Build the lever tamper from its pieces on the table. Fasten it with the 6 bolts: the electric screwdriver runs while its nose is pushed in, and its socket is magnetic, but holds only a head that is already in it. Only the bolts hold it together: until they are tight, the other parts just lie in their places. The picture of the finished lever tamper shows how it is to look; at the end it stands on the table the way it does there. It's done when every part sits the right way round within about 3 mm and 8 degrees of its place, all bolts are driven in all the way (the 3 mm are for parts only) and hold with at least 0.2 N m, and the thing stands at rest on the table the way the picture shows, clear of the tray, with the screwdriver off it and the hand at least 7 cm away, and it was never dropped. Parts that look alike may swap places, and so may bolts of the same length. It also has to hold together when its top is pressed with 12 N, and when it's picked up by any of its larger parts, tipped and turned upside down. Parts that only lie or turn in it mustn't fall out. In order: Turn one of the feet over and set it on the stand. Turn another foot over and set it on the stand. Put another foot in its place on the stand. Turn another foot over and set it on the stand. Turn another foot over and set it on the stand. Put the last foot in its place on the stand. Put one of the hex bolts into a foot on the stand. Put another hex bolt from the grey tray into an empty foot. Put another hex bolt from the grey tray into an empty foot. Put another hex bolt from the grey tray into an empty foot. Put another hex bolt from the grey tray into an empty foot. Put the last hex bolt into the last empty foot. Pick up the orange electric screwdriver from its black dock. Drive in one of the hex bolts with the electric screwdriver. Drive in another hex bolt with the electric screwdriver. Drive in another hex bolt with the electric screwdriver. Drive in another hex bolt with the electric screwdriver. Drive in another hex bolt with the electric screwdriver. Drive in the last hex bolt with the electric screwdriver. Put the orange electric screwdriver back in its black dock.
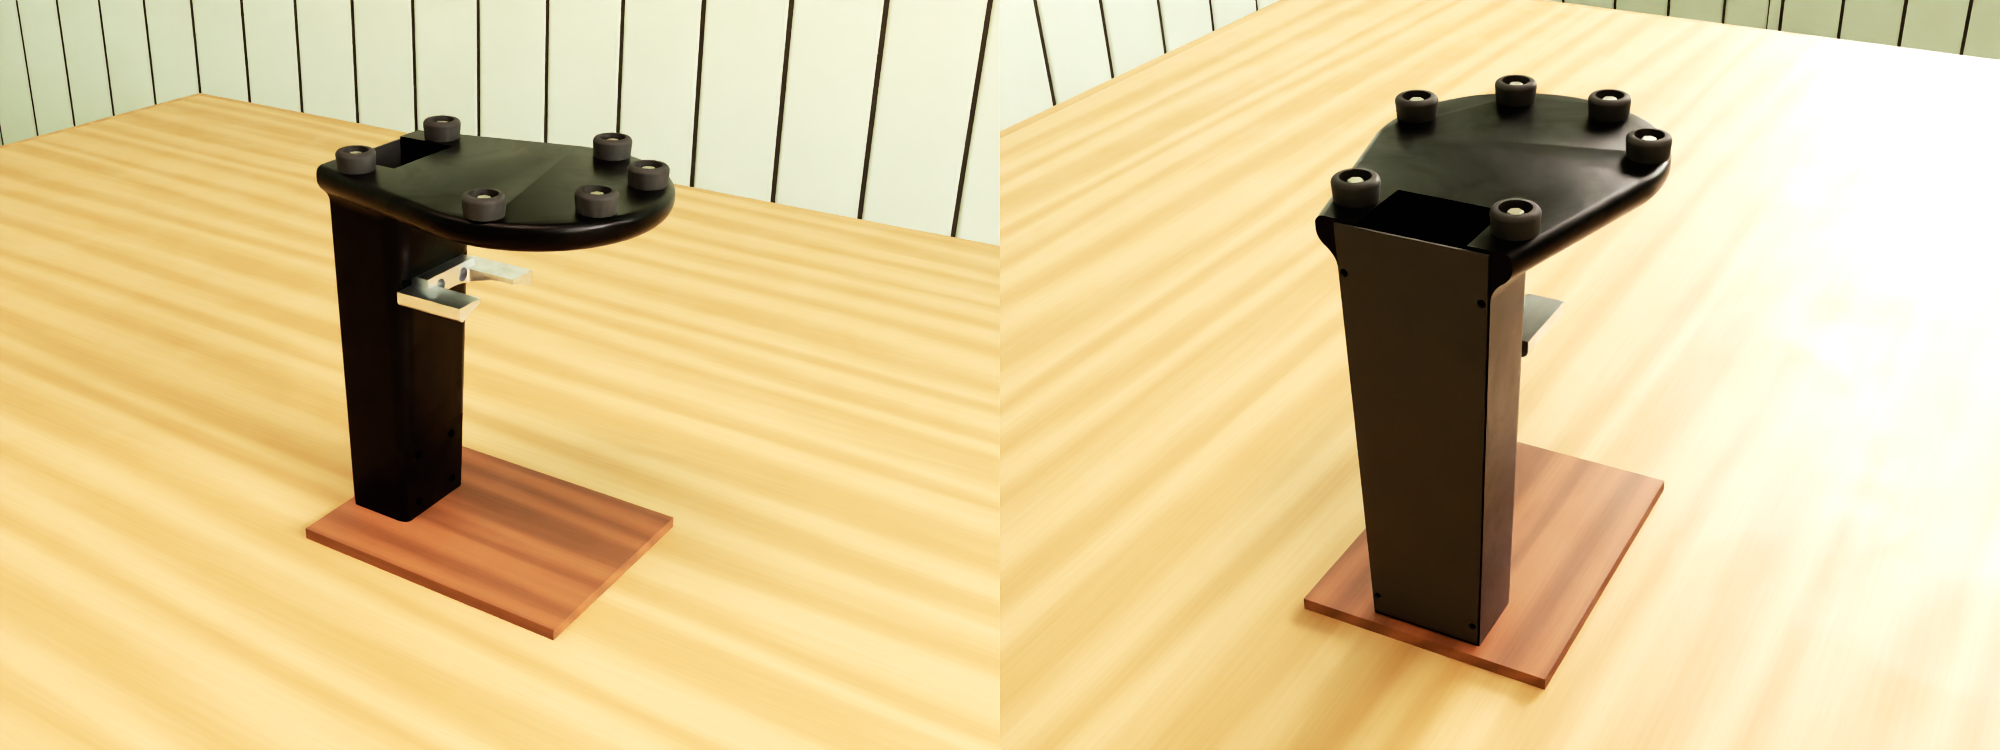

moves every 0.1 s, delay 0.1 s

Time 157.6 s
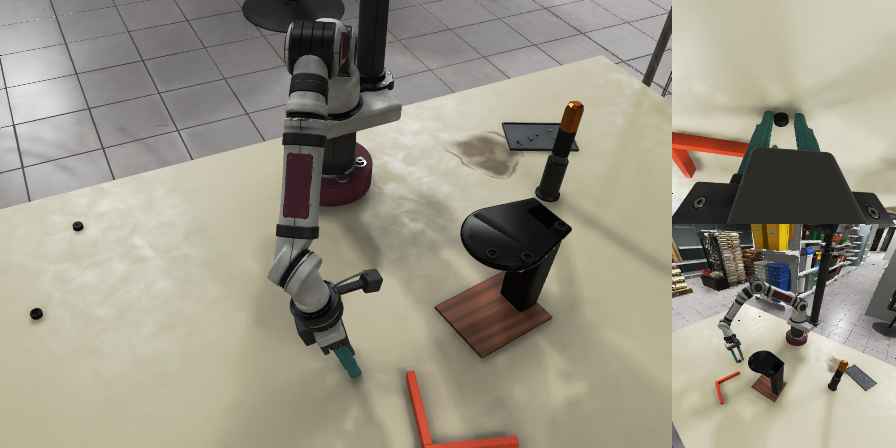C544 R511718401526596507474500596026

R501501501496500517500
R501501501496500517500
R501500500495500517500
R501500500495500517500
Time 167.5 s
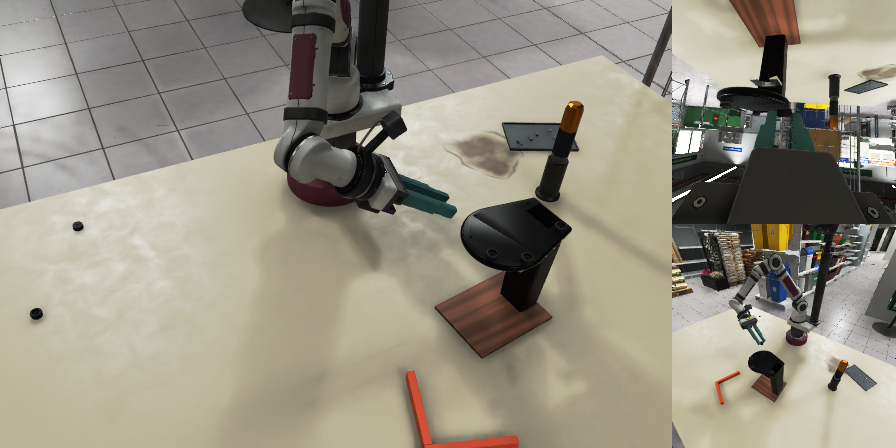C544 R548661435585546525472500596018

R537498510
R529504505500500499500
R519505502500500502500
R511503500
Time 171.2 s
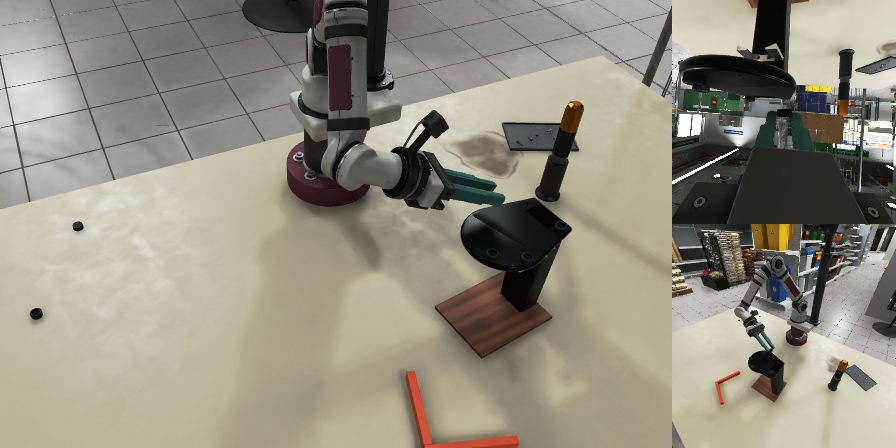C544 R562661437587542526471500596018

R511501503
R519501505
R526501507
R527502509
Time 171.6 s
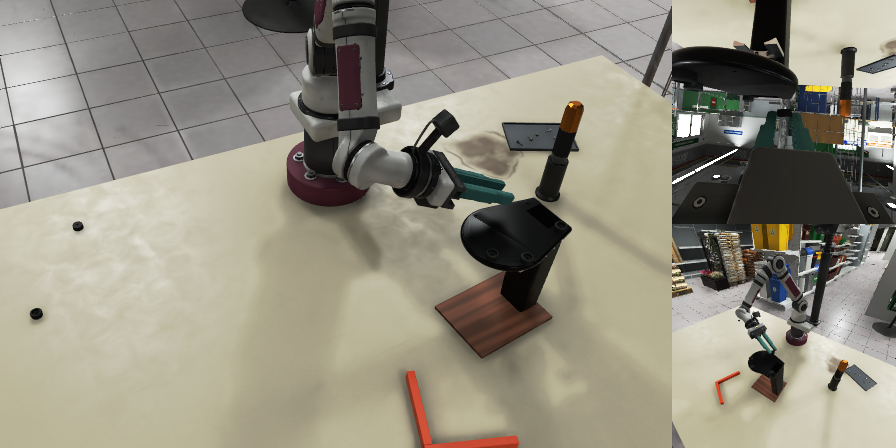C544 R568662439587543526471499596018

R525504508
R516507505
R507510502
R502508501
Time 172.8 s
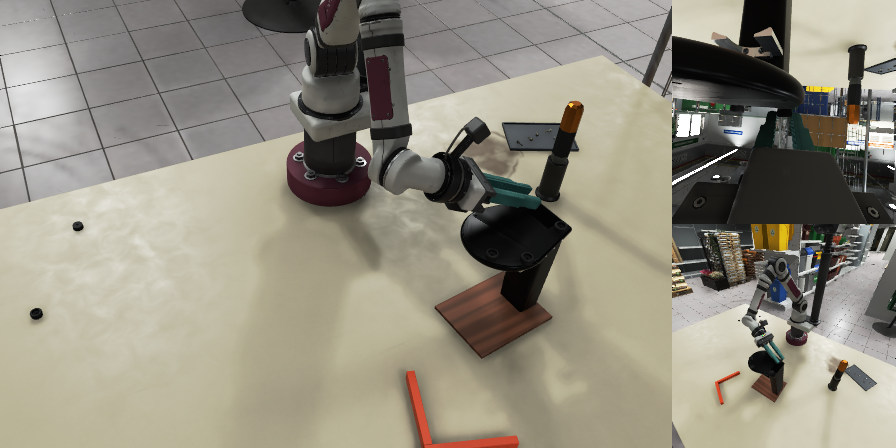C544 R577667442587542526471500596018

R500503500500500501508
hold
hold
hold
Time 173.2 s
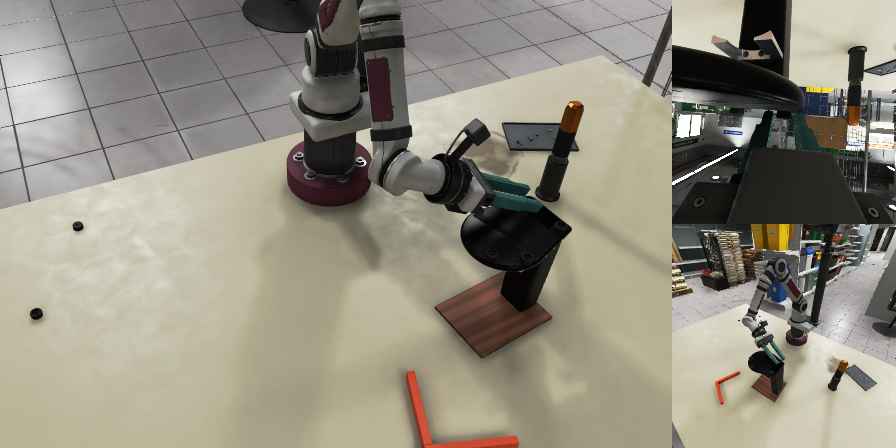C544 R577668442587543526471500596026

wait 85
R500495500
R499489500
R491487497500501500500
R480489493500502499500
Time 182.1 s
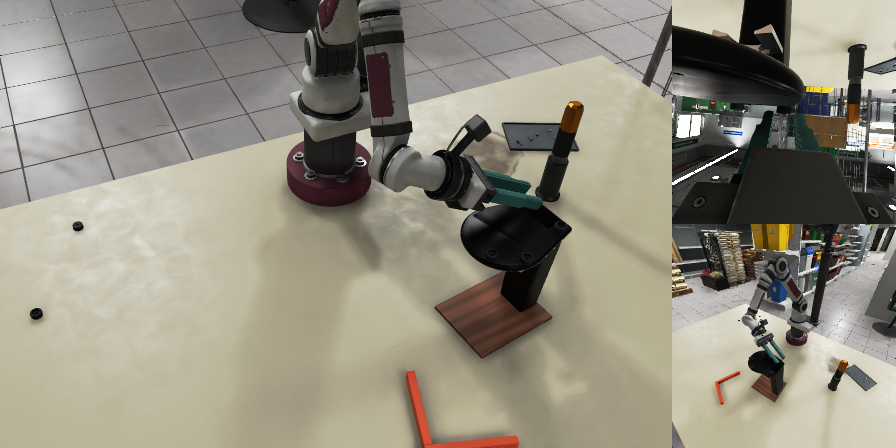C544 R576664442587543526472500596026

R467492491500503498500
R457495490500504498504
R452497489500504499500
R451499490500504500500
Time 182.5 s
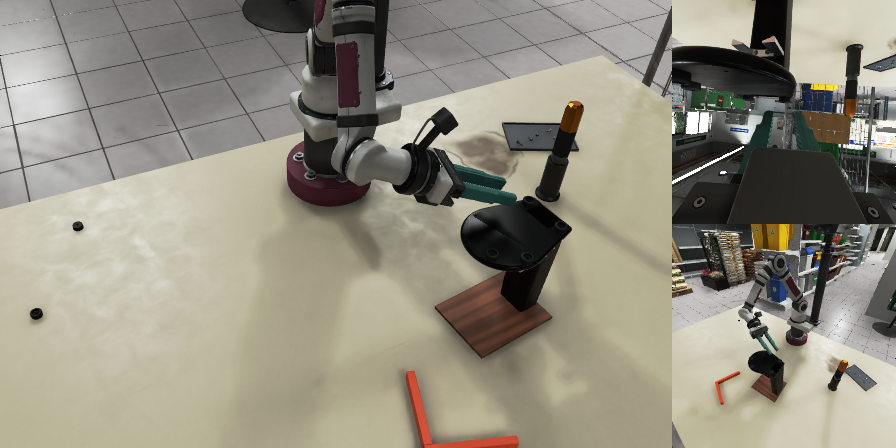C544 R561661438589540521477500597030

R450500493500504501500
R450500495500505502500
R449502497500505504500
R449505499500505505503
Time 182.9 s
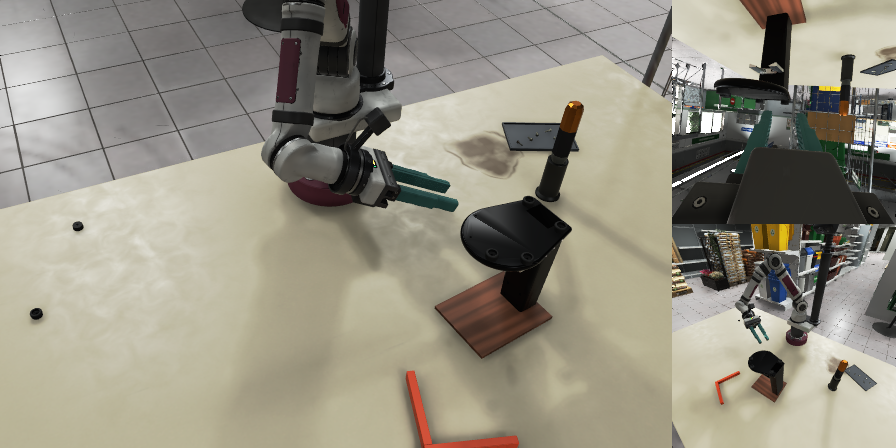C544 R539661435590542514485500599030

R450508502500505506500
R450510503500505507500
R450512503500505509496
R449514503500505510497
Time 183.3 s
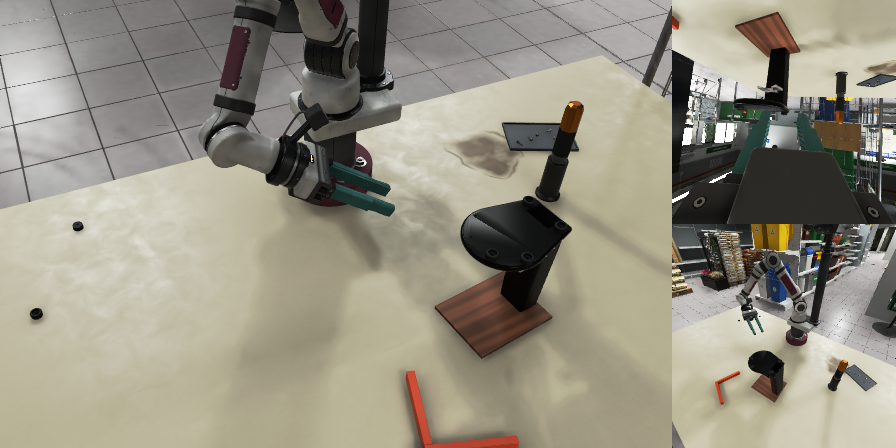C544 R520664435587548507492500600033

R448515503500506512500
R447516504500506513500
R447518504500506515500
R448519504501505516500
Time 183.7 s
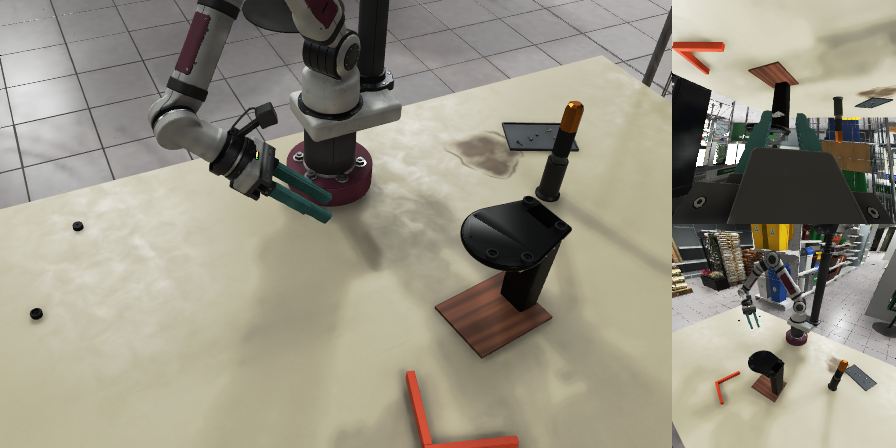C544 R494671436578563498503500600030

R448520504502505517500
R448520505502506518500
R448519506502506519500
R447519507502505519500
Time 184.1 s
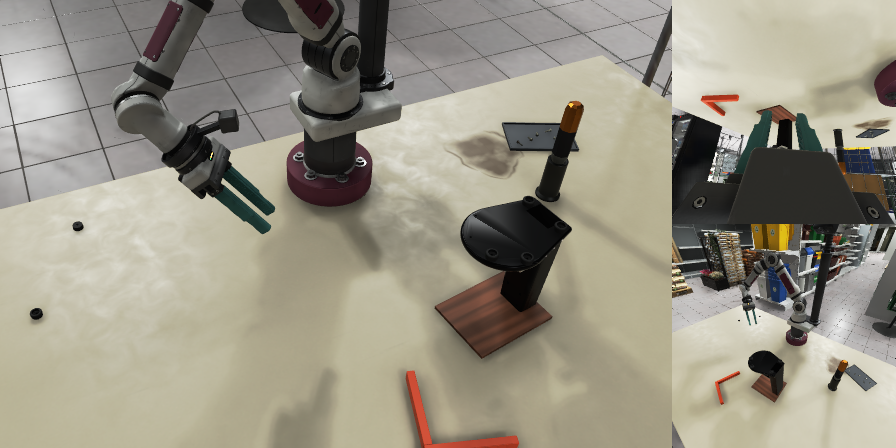C544 R472679438560580493511500599030

R446520509503505519500
R446520511503505520500
R447519513504505521500
R447518514505505521500
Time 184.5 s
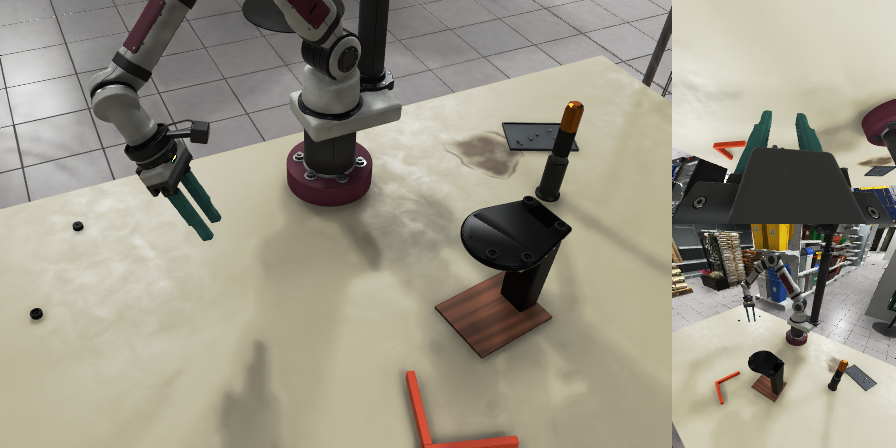C544 R449687442536593493519500598030

R448517516505504520500
R449517518505504520500
R449517520505504521500
R450517521505504522500
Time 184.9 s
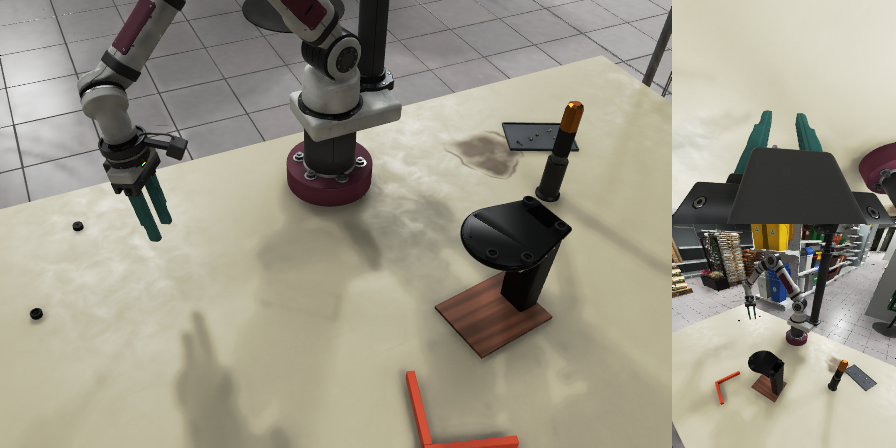C544 R427695448509600498525500597030

R451516524506504522500
R453516527507504521500
R454515530507504521500
R457512530507504520500
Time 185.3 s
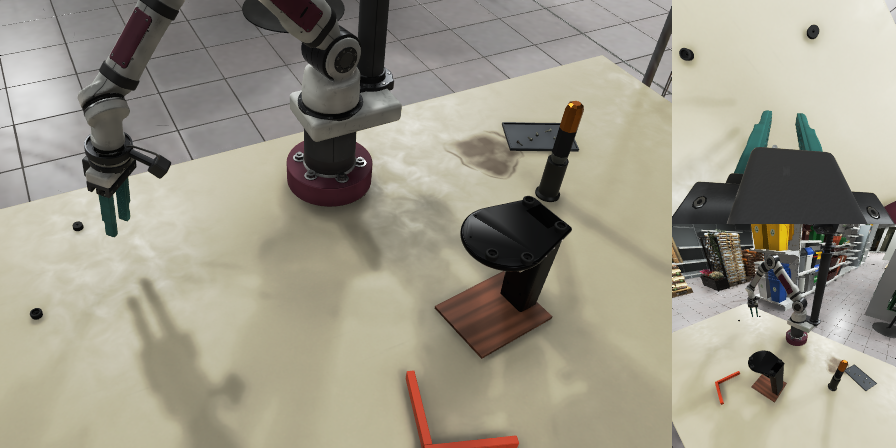C544 R406702459480598507531500595030

R462510527507503518500
R469509523506502516500
R477506517504502512500
R485503511503501508500
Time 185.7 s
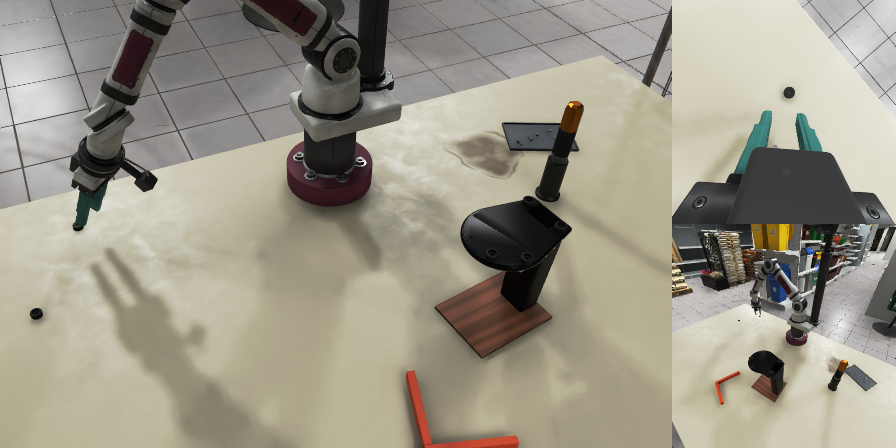C544 R391706470458589515535500594030

R492502505502501505500
hold
hold
hold
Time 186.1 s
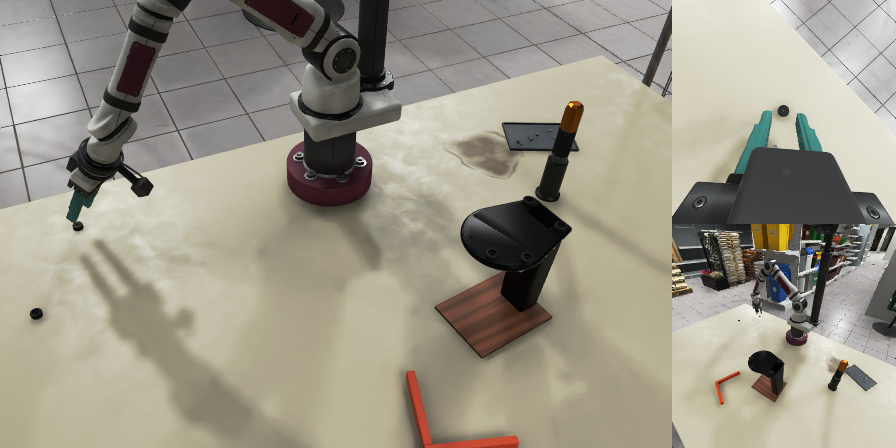C544 R388707472453587518536501593030

hold
hold
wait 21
R500501501501500501500
R499503502502500504500
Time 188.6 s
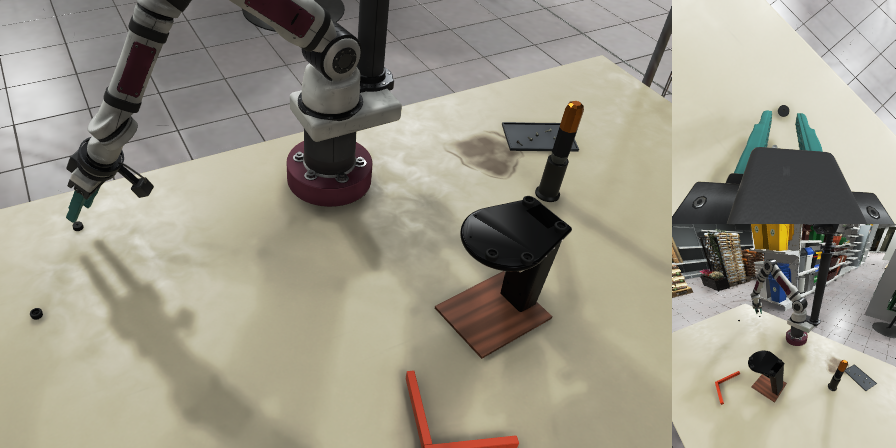C544 R388707472453586518536500593030

R497506502503500508500
R496508502505500511500
R495509502506500514500
R495510502506500515500
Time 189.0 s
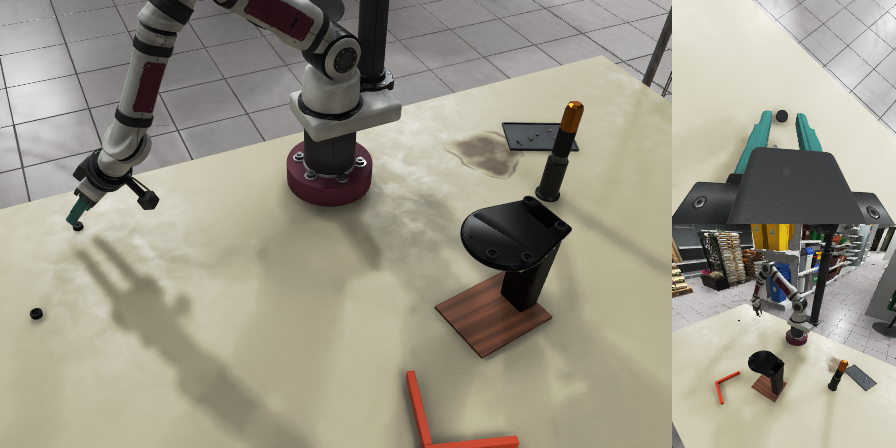C544 R387711473440576524536500593030

R495510501505499514500
R495510501503499511500
R496509500502499507500
R498507500
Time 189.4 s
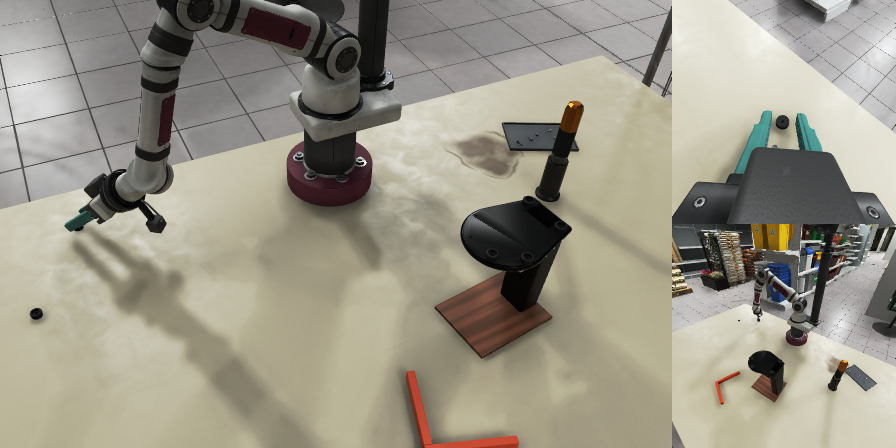C544 R384715474428564527536501593030

R499505500
R499503500
R500502500
R501502500
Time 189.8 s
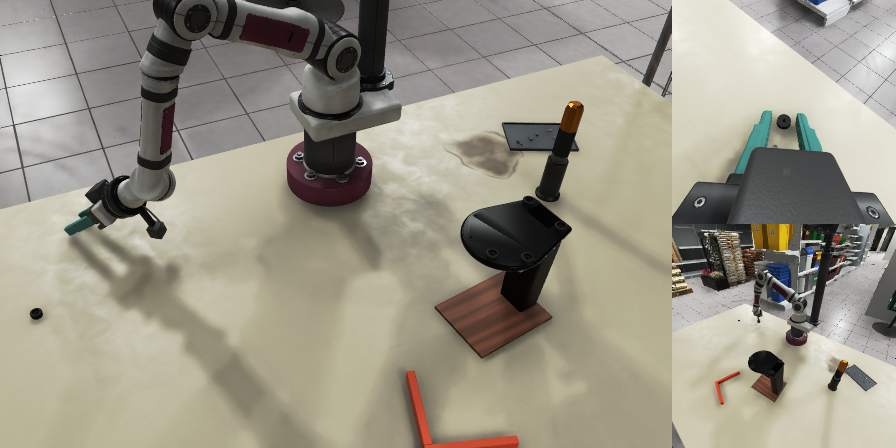C544 R384716474428564527535501594030

hold
R500501501
R500500501500500500484
R500500500
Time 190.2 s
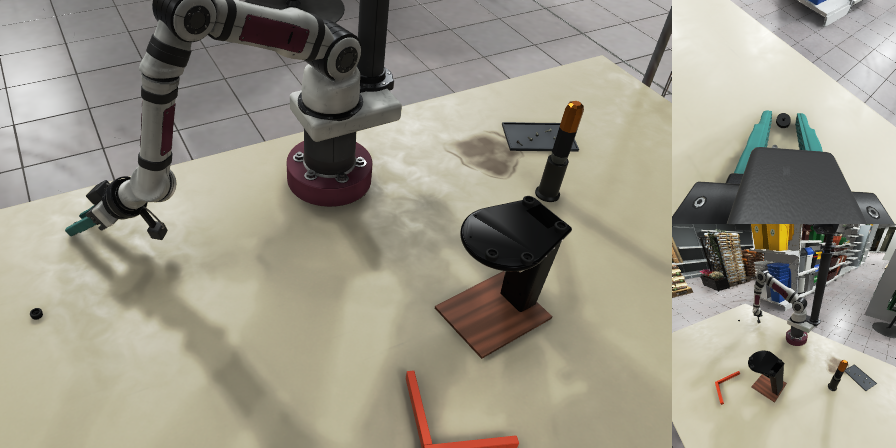C544 R384717474428564527535501594030

hold
hold
hold
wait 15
R500496499
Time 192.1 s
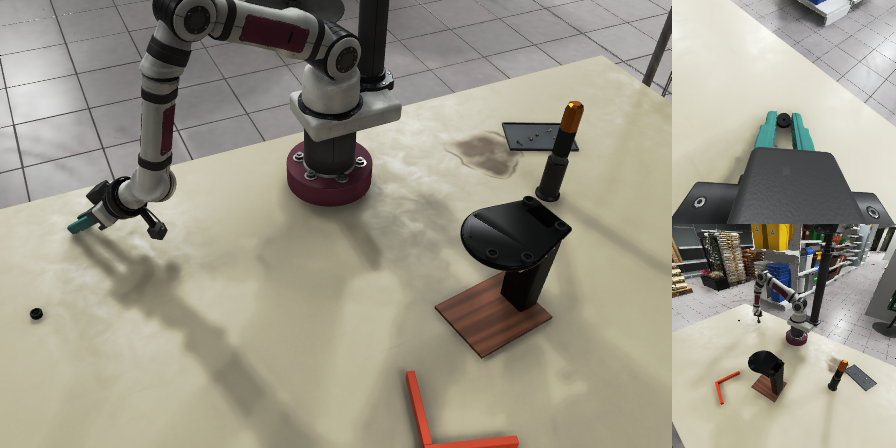C544 R384717474428564527535501594018

R501490498500500499500
R506487493499500496500
R512485487497500492500
R519484479495500487500
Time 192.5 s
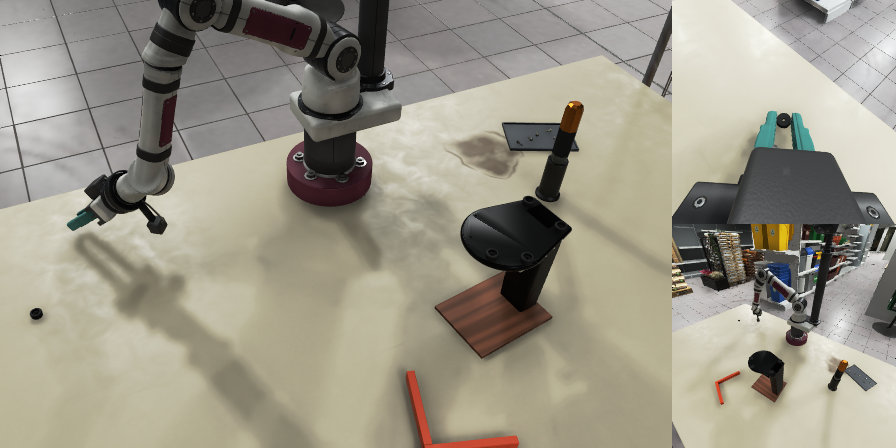C544 R387712471432569525535500594018

R526483472493499482500
R532484468492499479500
R537486466491498477500
R541490465491498475500
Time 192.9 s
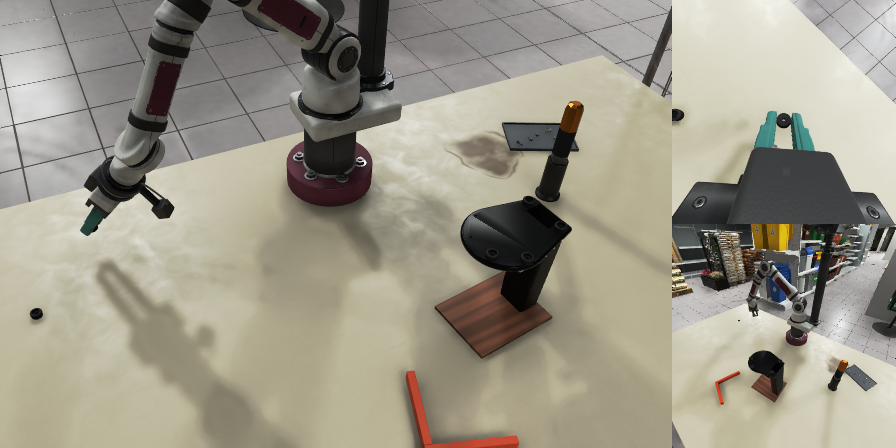C544 R401705458454587517534500594018

R544493465490498474500
R546498465490498473500
R547502466490498472500
R548506468489498471500
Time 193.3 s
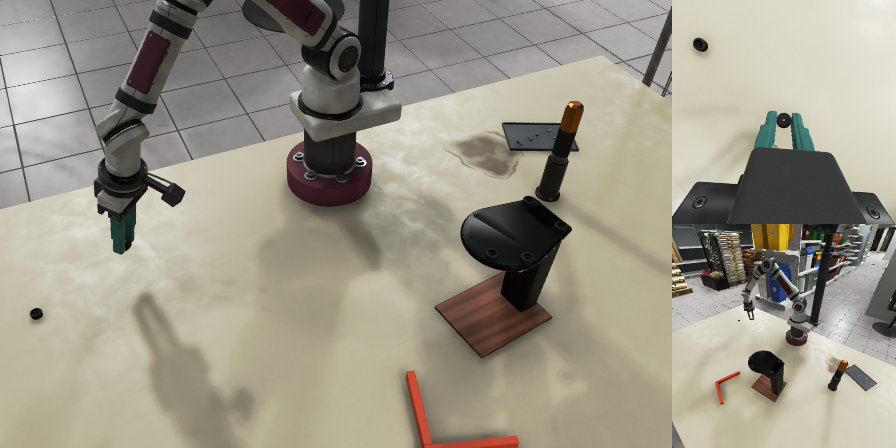C544 R420703444489599504531499595018

R548509470489498471500
R548511471489498471500
R547513473490498471500
R546514476491498472500
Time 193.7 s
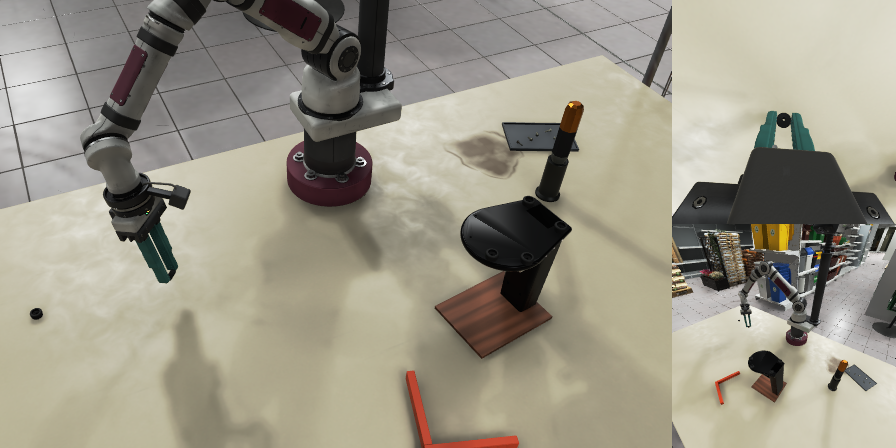C544 R441708432530595492528499596018

R543513479491498475500
R536512483492499479500
R529511489494500483500
R518511494497500489500
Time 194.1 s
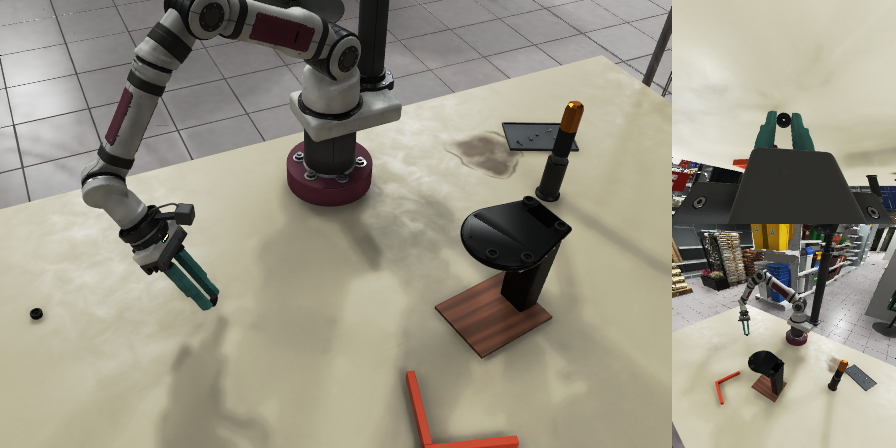C544 R457713425558580484526500597018

R508512498498500494500
R502509499499500498500
R500505500
R500504500
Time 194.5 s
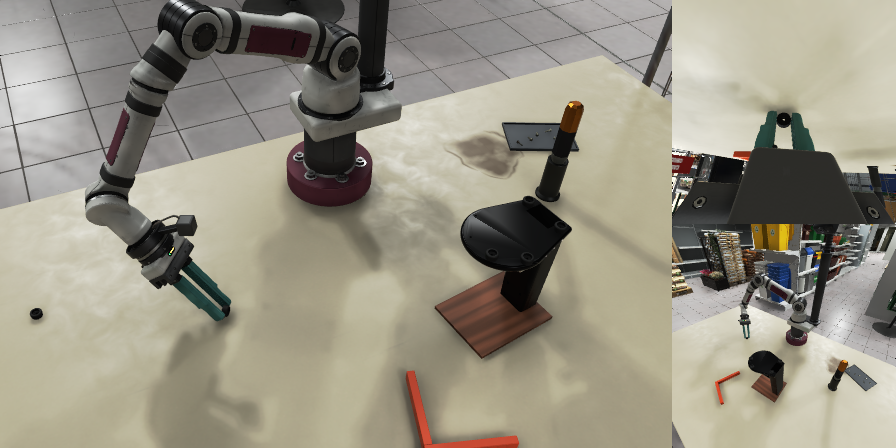C544 R459716424562577483526500597018

hold
R500502500
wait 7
R500502500500500501515
hold
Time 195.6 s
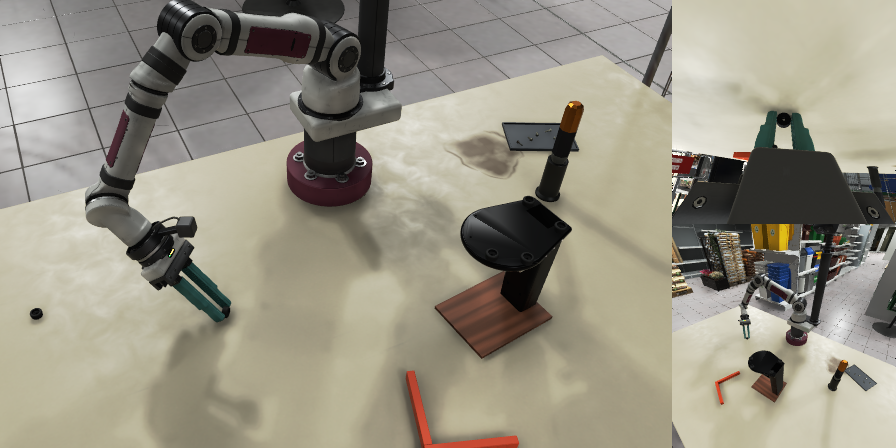C544 R459717424562577483526500597018

R501502500500500500507
hold
hold
hold
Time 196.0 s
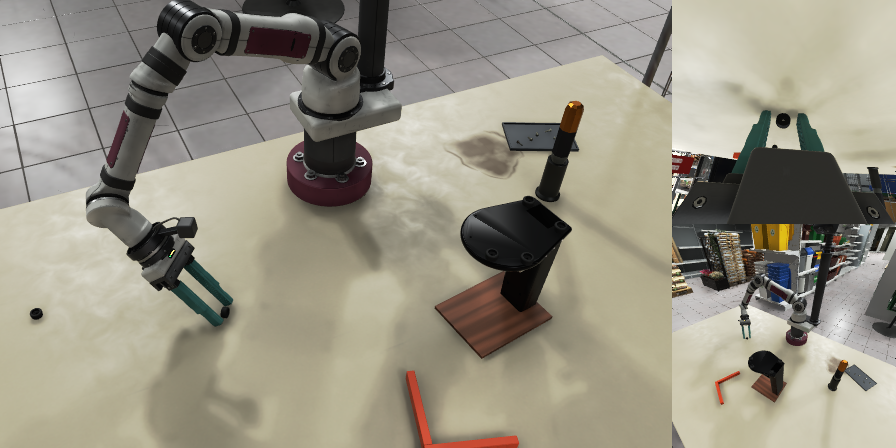C544 R459717424562577483526501597033

hold
hold
hold
hold
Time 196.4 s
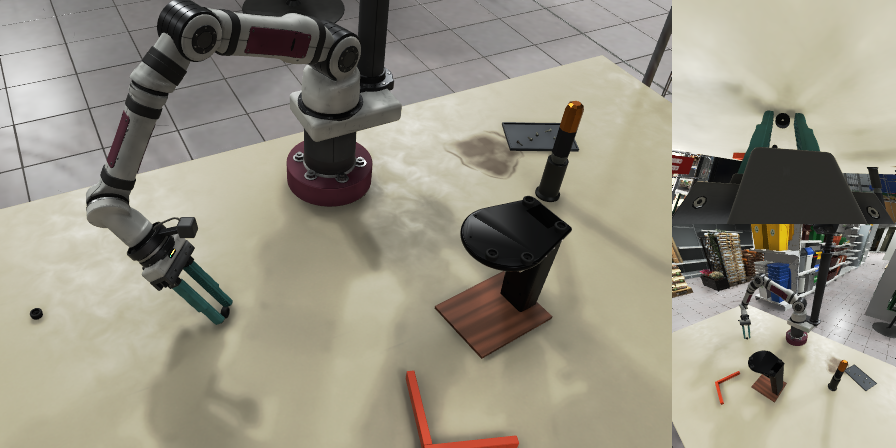C544 R459717424562577483526500597026

R500500499500500501500
R500500499501500504500
R501500500502500507500
R501500500503500512500
R502501500504500515500
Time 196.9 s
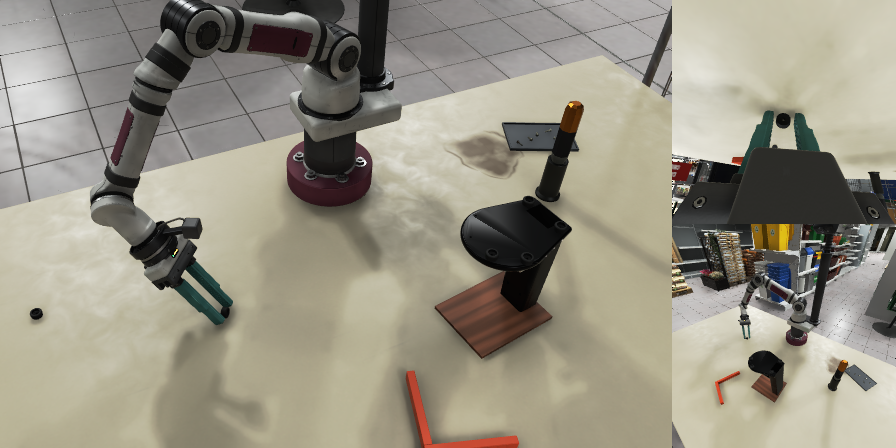C544 R459718424556582485526500597026

R502500500505500516500
R501500500505500517500
R501500500505500517500
R501500500505500517500
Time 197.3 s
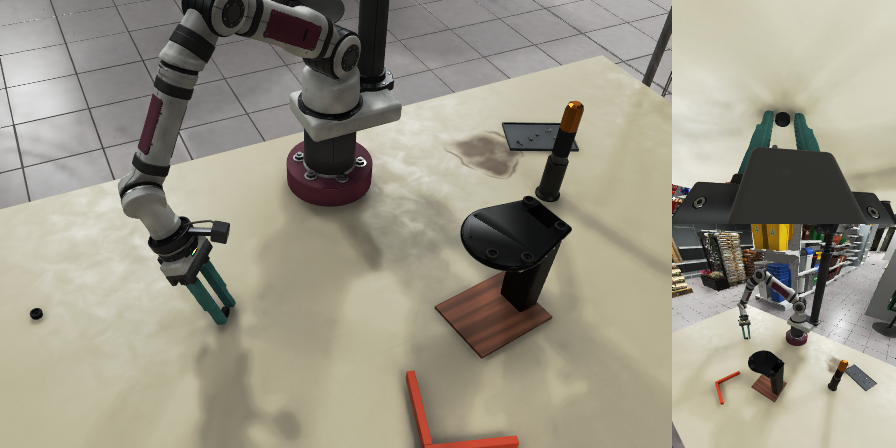C544 R460718424534594491526501597026

R501500500505500517500
R500501499505500516500
R500501499505500517500
R501500500505500517500
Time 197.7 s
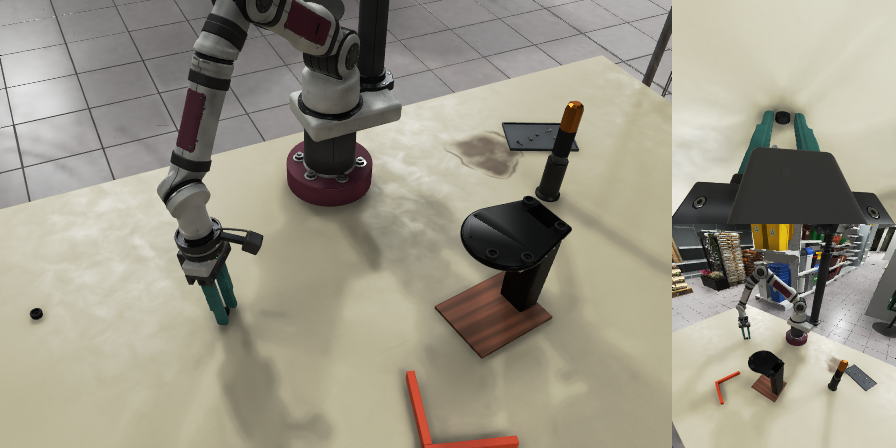C544 R460718424509600497526500597026

R502499500505500516500
R501499499505500516500
R501500499505500517500
R500500499504500517500
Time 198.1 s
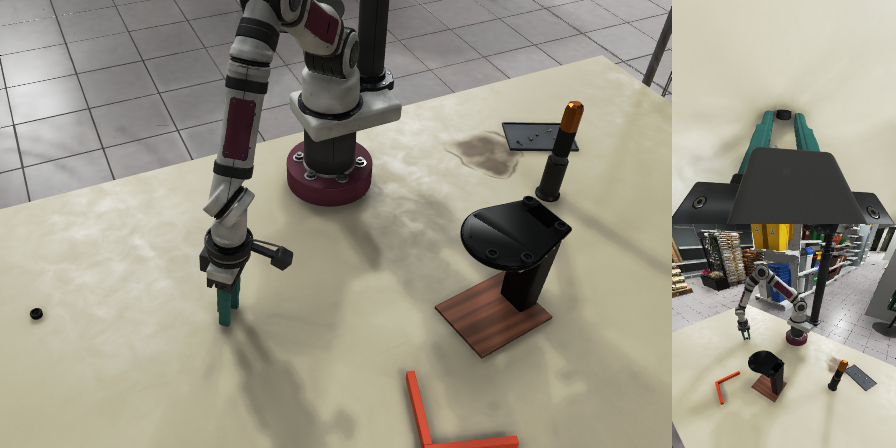C544 R460718424484599504525500597026

R500500499503500513500
R500500500502501509500
R500500500501501505500
R500500500501500502500
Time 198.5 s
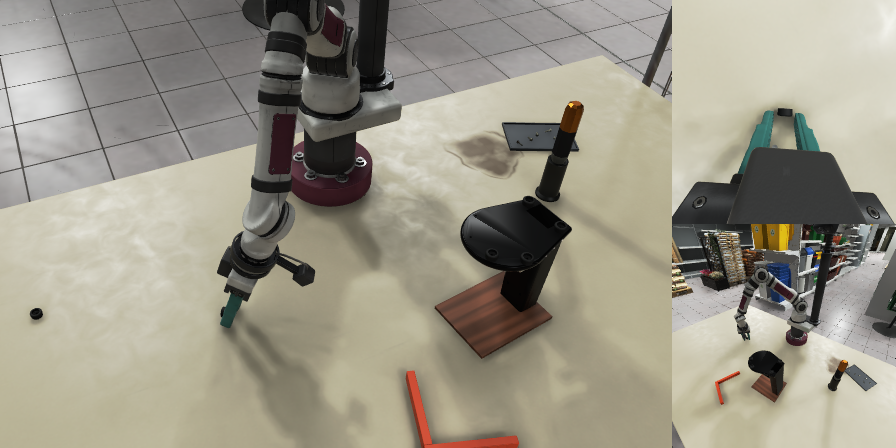C544 R461718424467594508525501597026

hold
hold
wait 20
R499500500
R498500500
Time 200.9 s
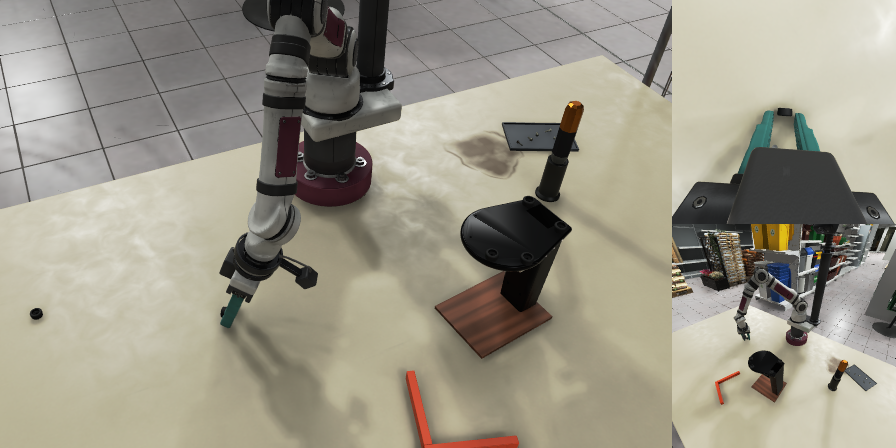C544 R461718424467594508525500597026

R498500500500500500488
hold
hold
hold
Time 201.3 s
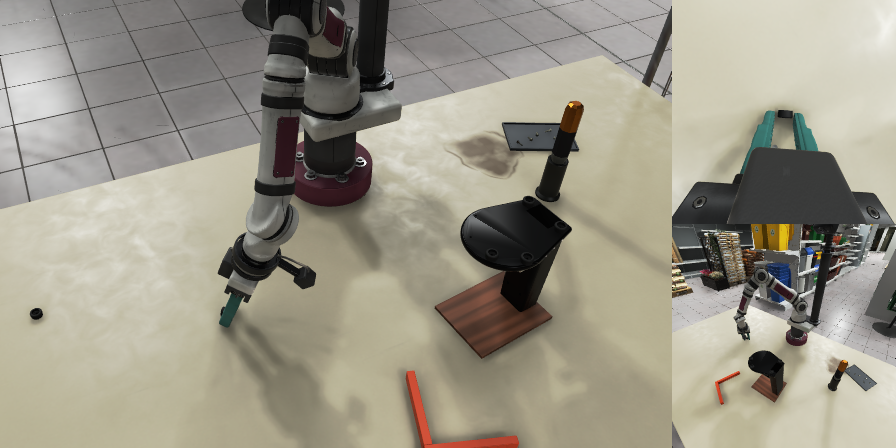C544 R460718423467594508525500597018

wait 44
R500498500
R501493500
R504488499499500498500
R511485498498499494500
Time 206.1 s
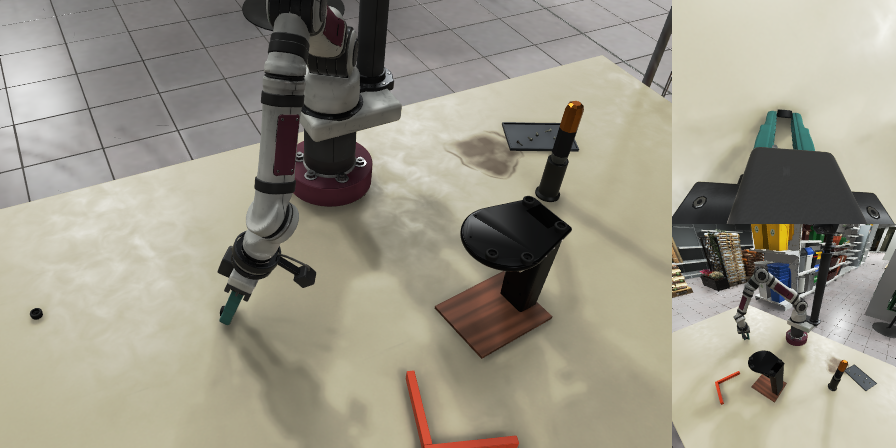C544 R460716423467594508525501597018

R520483496498498489500
R530481494497497484500
R538478492496497480500
R543475492495497477500
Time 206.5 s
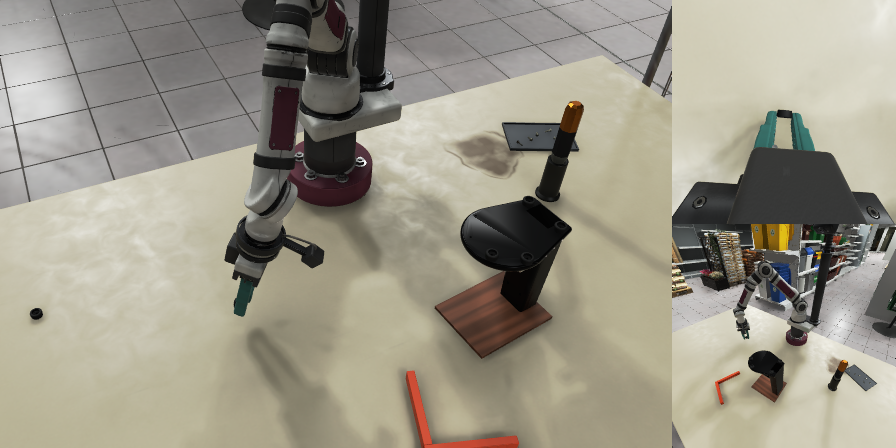C544 R468709422480598504523501597018

R546473493495496474500
R547471494495496473500
R547469495495496474500
R547469496495496474500
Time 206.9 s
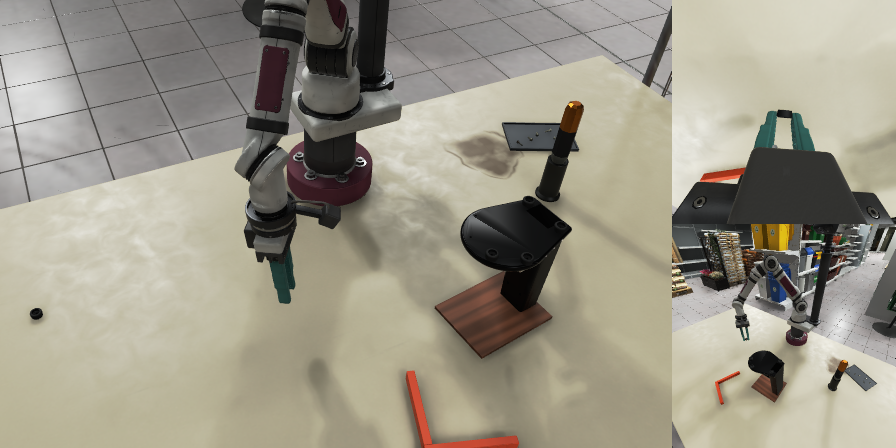C544 R490696419519598497517500599018

R546470497496495473500
R546470499497495473500
R546468501497496473500
R545467502497496473500
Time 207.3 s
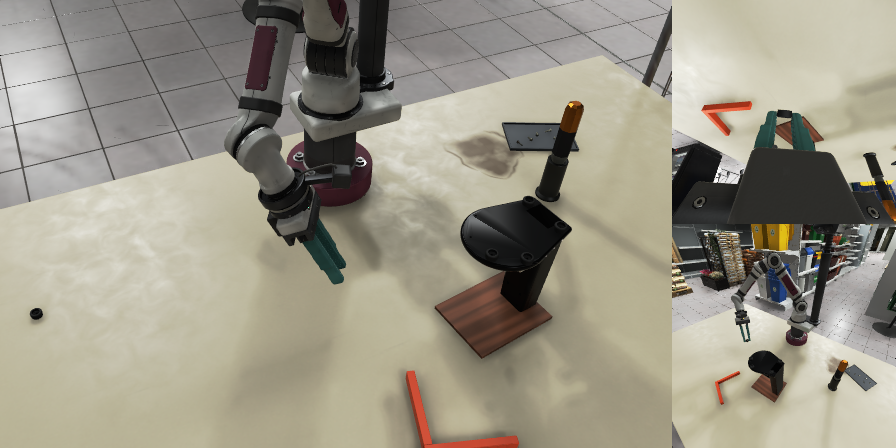C544 R510683419553585495510500600018

R543467503498496473500
R540467504499496474500
R535470504499496477500
R529475504499497481500
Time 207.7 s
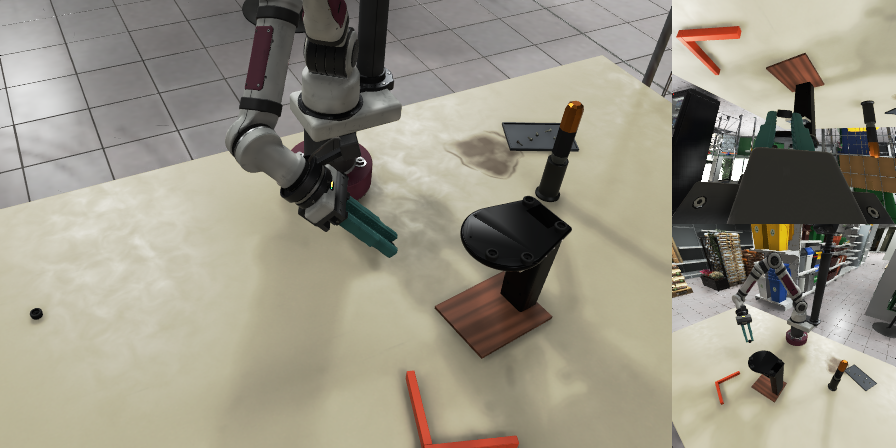C544 R527669421580560497504500600018

R522481504499498485500
R515487503500498489500
R509493502500499493500
R504497501
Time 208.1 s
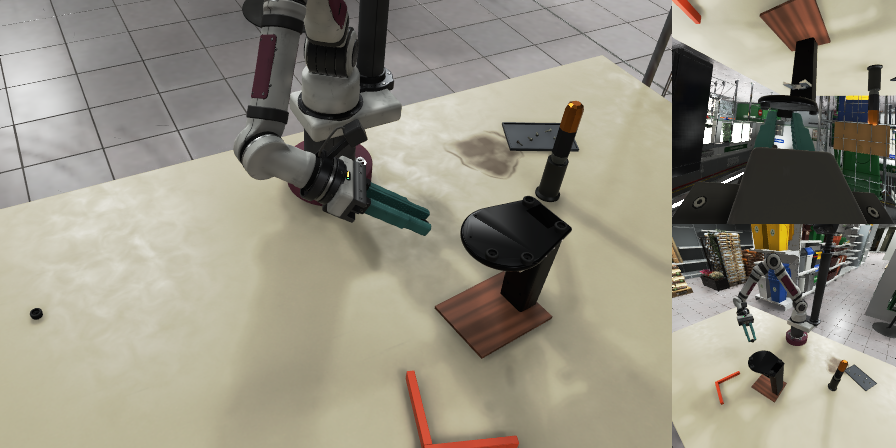C544 R536662423590544499501500600018

hold
hold
R500500500
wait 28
R501500500
R506500500
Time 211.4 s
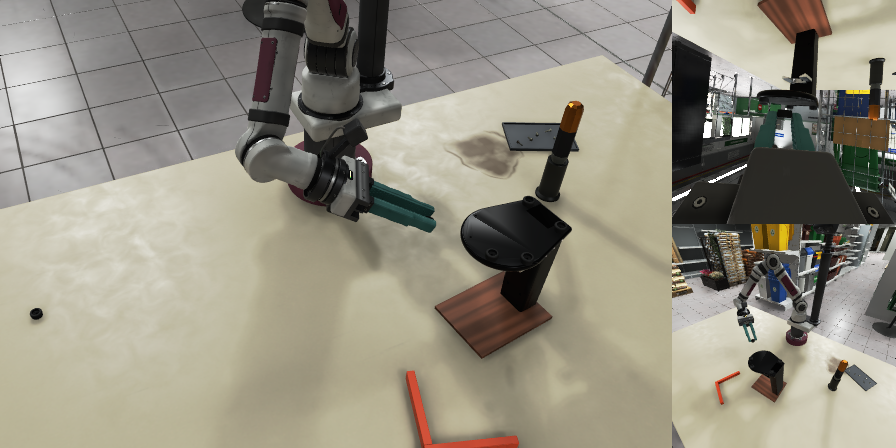C544 R537661423590543499501500600018

R512501501
R520502501
R527502500
R529502499
